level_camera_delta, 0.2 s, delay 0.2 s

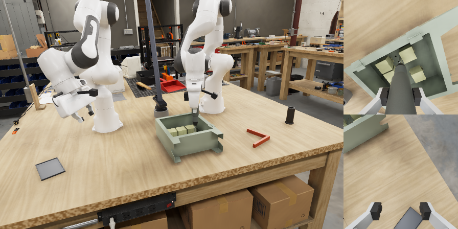R -369 332 864, 42 90 -10, -22 0 -97, 62. L 95 397 1062, -1 100 1, -16 1 -99, 37. Camera 582, -2 37 93, 100 5 0

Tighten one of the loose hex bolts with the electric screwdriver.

R500500500500500500500 L499500500499500500490
